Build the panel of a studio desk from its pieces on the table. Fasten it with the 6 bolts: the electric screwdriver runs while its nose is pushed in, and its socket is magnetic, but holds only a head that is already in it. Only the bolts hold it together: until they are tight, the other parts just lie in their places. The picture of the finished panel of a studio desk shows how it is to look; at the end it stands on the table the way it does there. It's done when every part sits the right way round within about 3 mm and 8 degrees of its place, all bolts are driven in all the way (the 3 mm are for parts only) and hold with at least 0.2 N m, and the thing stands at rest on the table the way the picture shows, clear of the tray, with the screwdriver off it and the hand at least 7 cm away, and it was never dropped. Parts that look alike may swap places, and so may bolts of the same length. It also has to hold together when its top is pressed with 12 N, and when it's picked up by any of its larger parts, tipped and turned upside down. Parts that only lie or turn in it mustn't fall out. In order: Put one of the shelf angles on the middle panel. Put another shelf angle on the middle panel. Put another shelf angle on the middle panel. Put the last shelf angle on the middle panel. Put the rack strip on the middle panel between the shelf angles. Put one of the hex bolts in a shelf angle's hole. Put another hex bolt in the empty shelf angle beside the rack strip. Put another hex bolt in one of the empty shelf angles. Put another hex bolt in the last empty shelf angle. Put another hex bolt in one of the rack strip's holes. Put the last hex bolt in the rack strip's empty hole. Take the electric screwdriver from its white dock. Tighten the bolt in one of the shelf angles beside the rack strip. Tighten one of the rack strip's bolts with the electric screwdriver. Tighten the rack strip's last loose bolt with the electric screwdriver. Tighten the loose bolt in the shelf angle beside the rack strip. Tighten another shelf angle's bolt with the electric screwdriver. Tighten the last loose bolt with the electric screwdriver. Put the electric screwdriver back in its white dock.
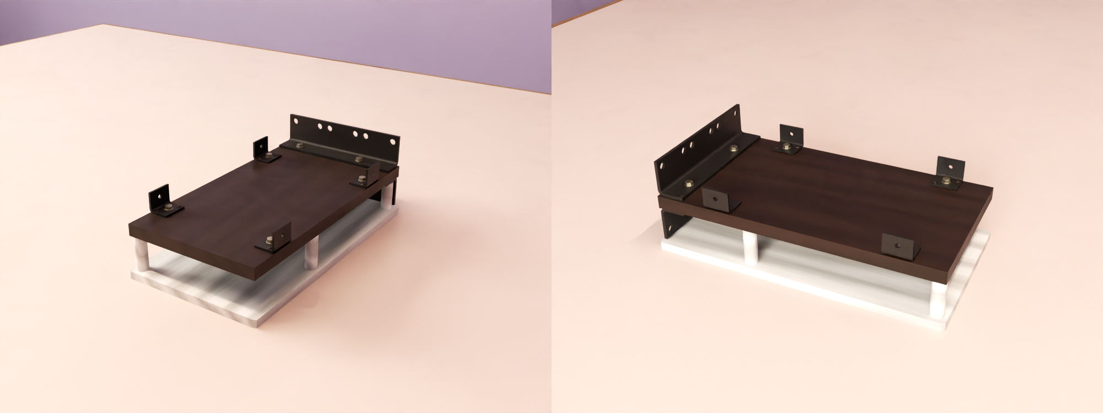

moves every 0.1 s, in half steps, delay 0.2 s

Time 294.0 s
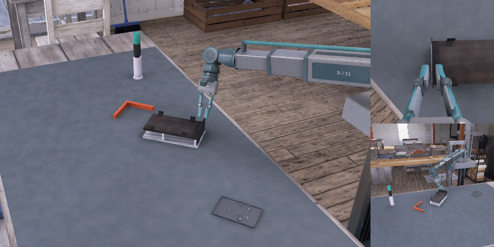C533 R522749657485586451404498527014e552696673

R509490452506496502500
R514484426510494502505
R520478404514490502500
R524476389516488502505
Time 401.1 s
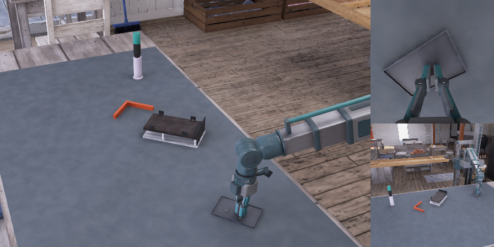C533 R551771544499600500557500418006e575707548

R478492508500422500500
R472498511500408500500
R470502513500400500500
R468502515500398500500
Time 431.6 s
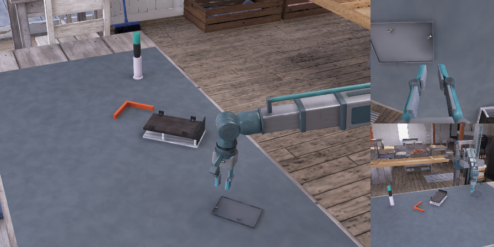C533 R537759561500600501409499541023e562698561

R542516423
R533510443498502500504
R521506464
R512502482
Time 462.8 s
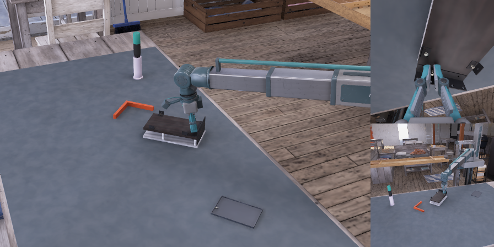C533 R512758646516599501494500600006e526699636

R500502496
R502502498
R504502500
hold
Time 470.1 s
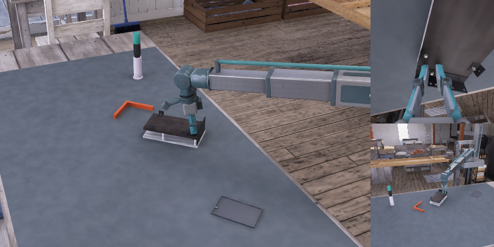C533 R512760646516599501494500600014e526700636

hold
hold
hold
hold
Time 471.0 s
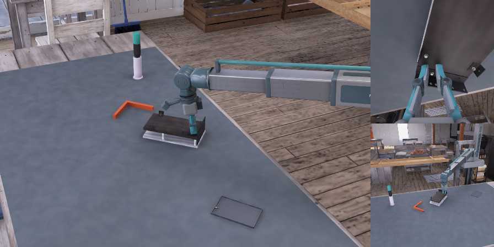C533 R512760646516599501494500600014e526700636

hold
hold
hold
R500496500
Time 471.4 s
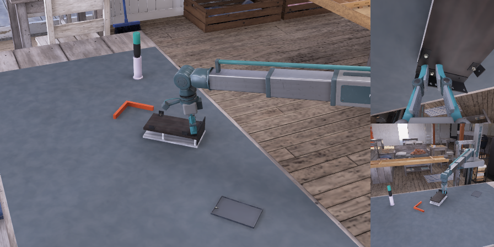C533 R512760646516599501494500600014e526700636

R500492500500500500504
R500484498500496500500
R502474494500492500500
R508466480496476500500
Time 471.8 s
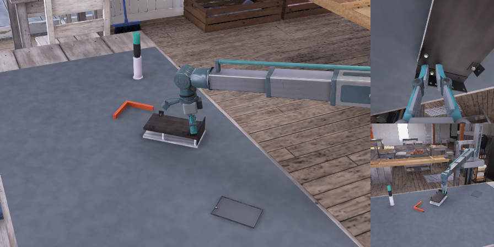C533 R512759646516599501494500600014e526700636

R513462464492458500500
R523464441488434502500
R530466425486414504500
R536470415484400504500
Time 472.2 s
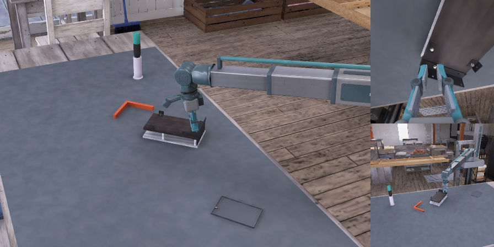C533 R513754644516599501482502598018e527695634

R538470411484394504500
R538472409484392502500
R540472409486392502504
R538472407486392502500
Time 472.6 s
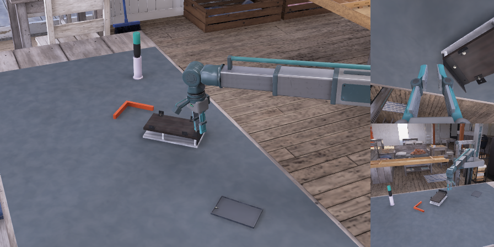C533 R519748630512599501433508574018e535690621

R538472407486392504500
R534474407486392504497
R534482407488392504500
R536494407488390502500
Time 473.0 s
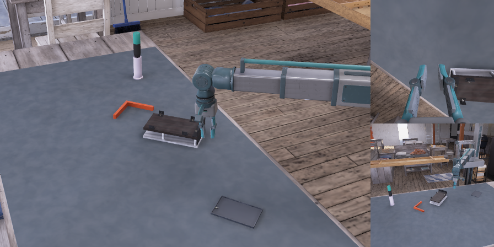C533 R525744616510599501404510526022e544685607

R538510407490390502500
R538524409490390502500
R538536409490392504500
R536542409492392504500
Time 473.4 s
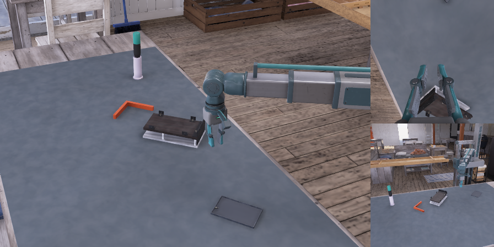C533 R532742598507600500411507454020e552683593

R538544411492392504503
R538544411494390504500
R536544409494390504500
R536544409494390504500
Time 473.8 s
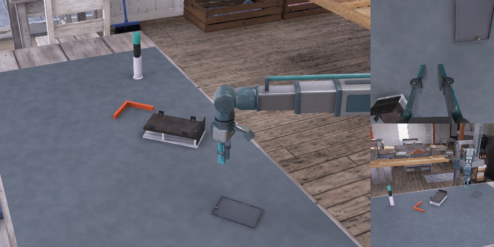C533 R538748582505600500457502410020e560689580

R534544407496390504500
R534542411496396504500
R532540419498406504500
R527532435498426504500
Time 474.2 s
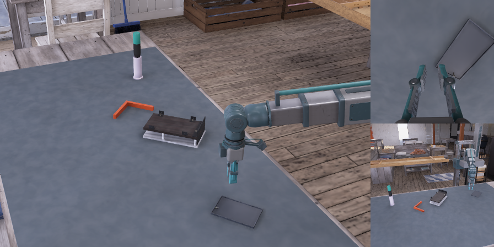C533 R544756566502600500521500402023e568695567

R517524454498446502500
R509514474498468500500
hold
hold
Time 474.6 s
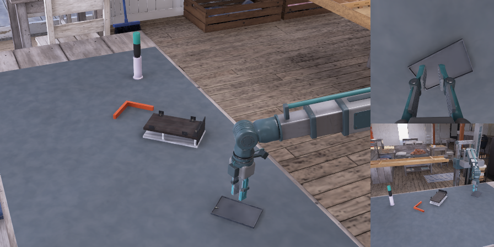C533 R549762555500600500562500421023e573700557

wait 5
R500500498
hold
hold
hold
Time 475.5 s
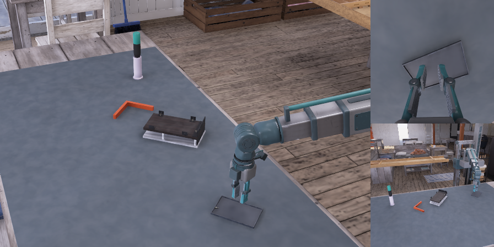C533 R550763553500600499569500428023e574701556

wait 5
R500498500500500502505
R500492500
R502482498500500500519
R504468496500502500500
R504452492500504500525
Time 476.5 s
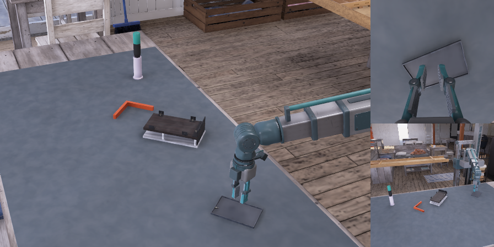C533 R550763553499600499569500428025e574700555

R506438492500506500500
R504434492500506500525
R504438494
R502448494500504500508
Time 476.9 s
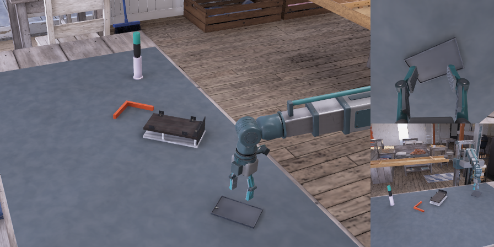C533 R550755552499600499568500427064e575694555

R502462496
R502478498
hold
R500496500
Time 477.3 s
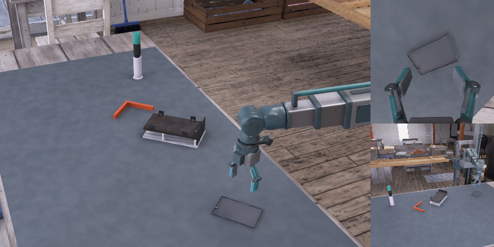C533 R551746551499600499566500425080e576686554

hold
hold
hold
hold
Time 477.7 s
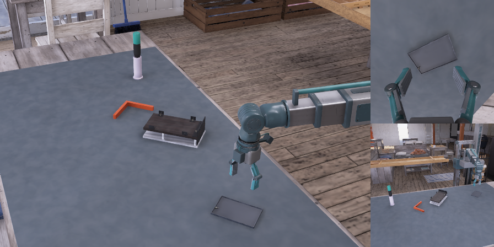C533 R551744550499600499566500425080e576685554

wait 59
R500500500500500500497
R498504500500506500507
R494508498500514500490
R484518498500530500500
R476530497500548500476
R464542497500568500500
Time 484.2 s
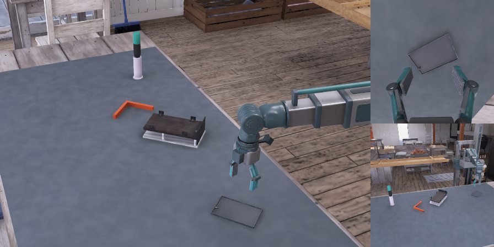C533 R550745550499600499562500422075e575686554

R454548497500586500478
R448554497500596500500
R448556497500598500484
R450554497500592500500
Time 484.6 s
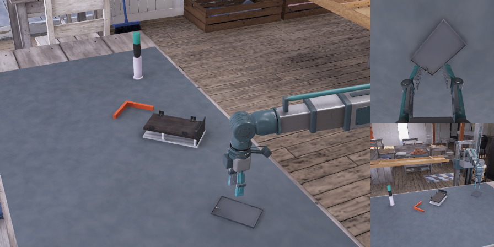C533 R544752550500600499525500403037e570691553

R458548499500582500495
R466536499500564500500
R476524501500546500500
R486512500500526500500
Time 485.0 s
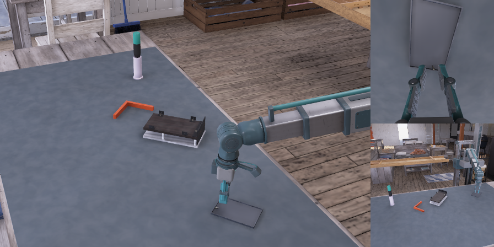C533 R536761549500600499472499404024e561699552

hold
hold
hold
hold
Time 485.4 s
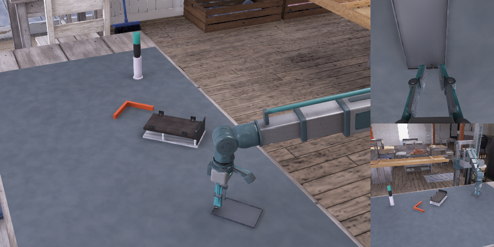C533 R533764549500600499457499409024e558702552

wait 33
R500502500500500500503
R500506500500500500503
R500512500500500500496
R500520498
R500528498500500500491
R498532498
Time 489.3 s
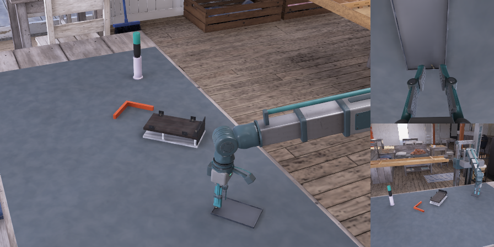C533 R533764549500600499458499409027e558702552

R498532500
R500526500
R500516500
R500508500
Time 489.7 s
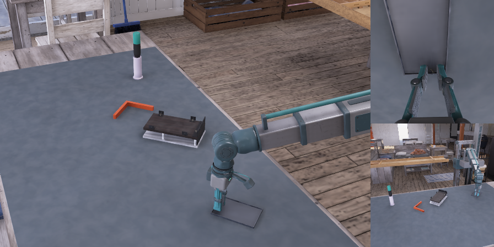C533 R533769549500600499458499409018e557707552

R500504500
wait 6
R500504500500500500488
hold
hold
hold
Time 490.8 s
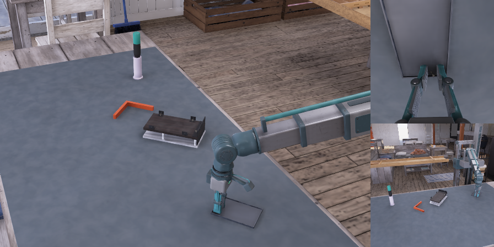C533 R533771549500600499458499409018e557708552

hold
hold
hold
R500502500500500500497
hold
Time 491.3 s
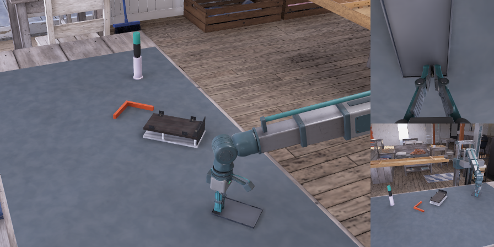C533 R533771549500600500458499409006e557709552

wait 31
R500500500
R500496500500502500500
R504490500500510500500
R510486502500522500500
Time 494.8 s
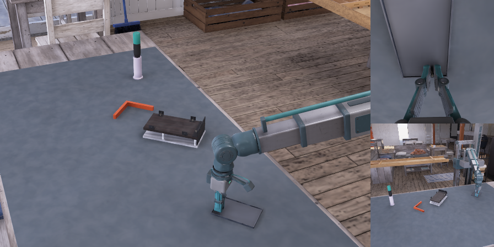C533 R533771549500600500458500409006e557709552

R520486502500542500500
R528488503500564500500
R536492503500584500500
R542496503500596500500
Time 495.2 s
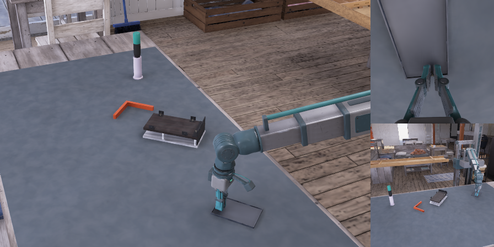C533 R535770549500600499447499415006e559707552

R540502503500592500500
R534508503500582500500
R524512503500560500500
R516514502500538500500
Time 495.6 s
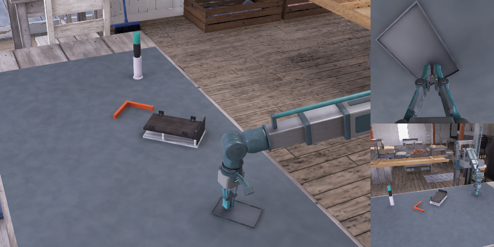C533 R541769550500600499412499453006e565706553

R510512502500520500500
R504510500
hold
R500502500500500500508
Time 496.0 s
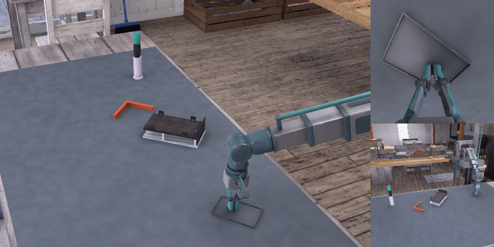C533 R545771550500600499402499479006e569708553

hold
hold
hold
hold
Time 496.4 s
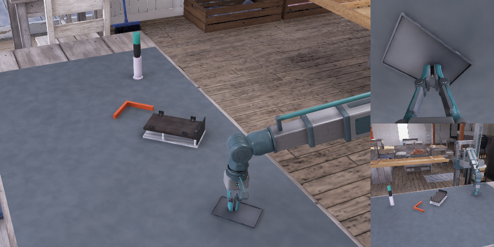C533 R545771550499600499402499480012e569708553

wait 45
R500498500
R500492500498500500500
R498484502494498498500
R498478504488498496504
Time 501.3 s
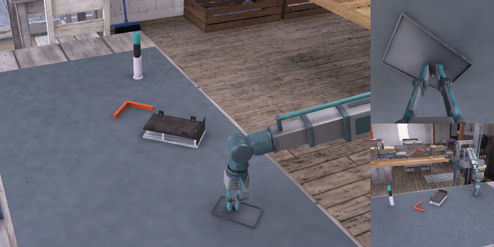C533 R545771550500600499402499480014e569708553

R496476506476496493500
R496478508464496487500
R496484512450492483500
R494488516440492479500
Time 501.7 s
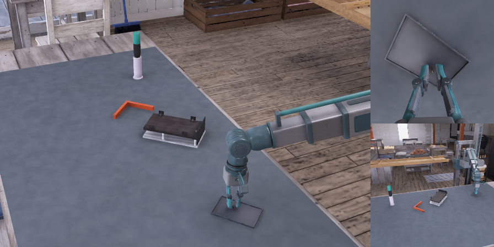C533 R545769551501600495402500480014e568705557

R494492518432490480500
R492492518430490480500
R494494518430492482500
R494496518430492482505
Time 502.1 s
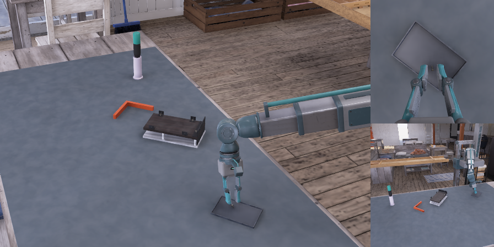C533 R544766553513591461403503474018e560708574

R496498518436494483500
R496498514442494485500
R496498510456496489496
R496500506470498493500
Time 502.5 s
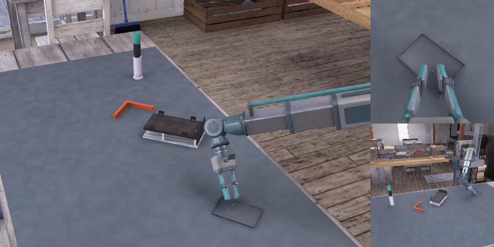C533 R543765556525566429405501468024e552720592

R498500504484498496500
hold
hold
R500500500
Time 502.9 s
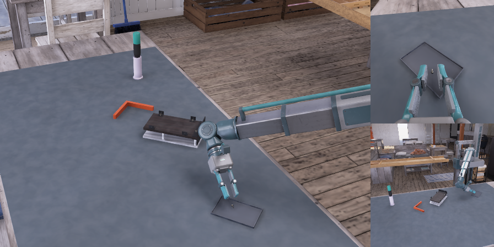C533 R542765558529548417406499466020e549729600

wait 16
R500502498500500500503
R502506494500500500503
R504514490500498500493
R506520484500494500500
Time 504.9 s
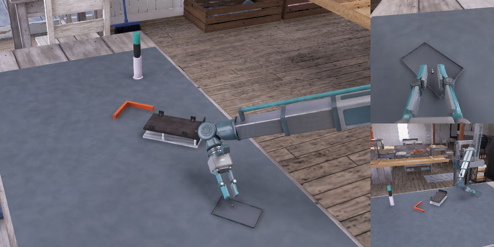C533 R542765558529548417406499466020e548729600

R506524484500494500488
R504524484500494500500
R504520490
R502514494
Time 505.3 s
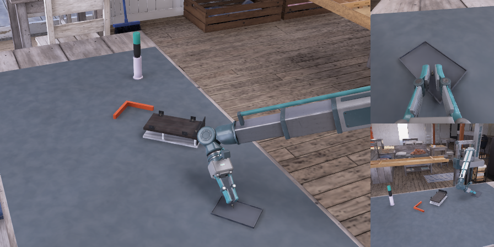C533 R543768555532548418407499463011e548732598

R502508498
R500504500
hold
hold
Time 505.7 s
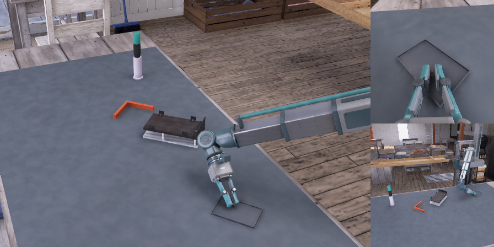C533 R544771554533548418407499462011e548734596

hold
hold
R500500500500500500496
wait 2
R500500500500500500497
hold
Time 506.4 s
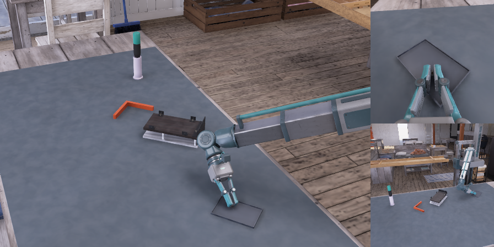C533 R544771554533548418407499462007e548734596

hold
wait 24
R500498500
R498492502502500498500
R498484508504502496500
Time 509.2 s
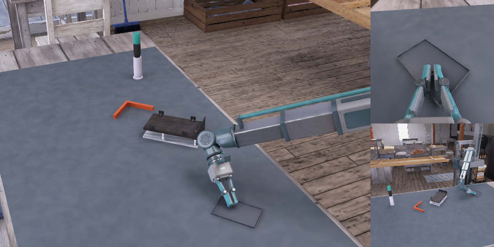C533 R544771554533548418407499462006e548734596

R494478522510506492500
R491472544518512486500
R485470566528518477500
R480468586537526471500
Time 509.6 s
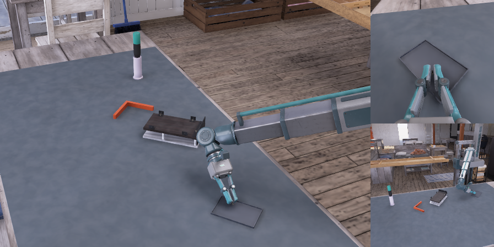C533 R543768557533549419407503464006e547732597

R476470601543530465500
R474470611547536465500
R473470615549538465500
R473470617549540467500
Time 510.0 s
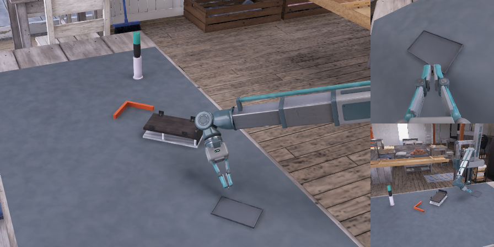C533 R540763572530561427405526482006e546722606

R471470617547542469500
R471472615547544471500
R470470613547546473500
R474468611547548475500
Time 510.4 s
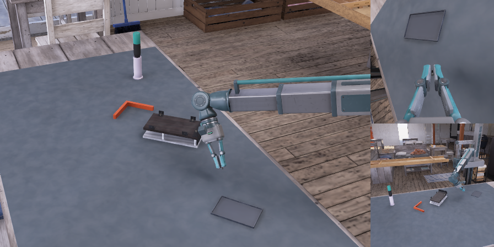C533 R535757592527574439412545515006e542711617

R474468611545550477500
R472468611546552479500
R470470613546554481500
R471470613546554483500
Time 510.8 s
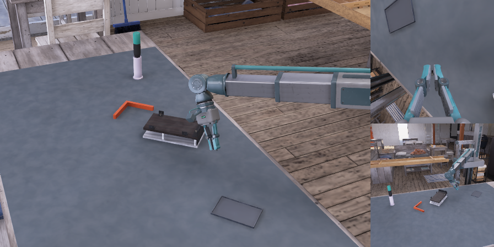C533 R530752611524585453429548552006e540701627

R473470613544554487500
R474472611542556489500
R472474609542556493500
R474480609542558495500
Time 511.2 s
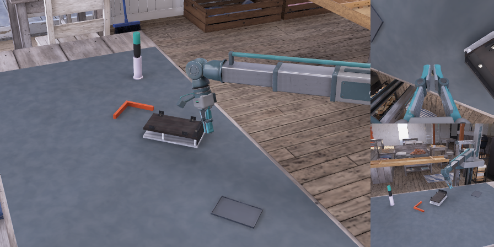C533 R525747631520593469456536582006e537692637

R474490607540556497500
R476506601538554499500
R478522589532548501500
R482536570526538501500
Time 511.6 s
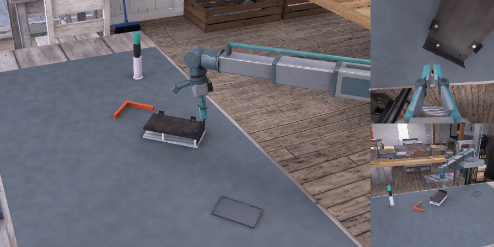C533 R521744649515598486488516598006e534687645

R487538550518526502500
R493530528512514502500
R496520512
R500510504
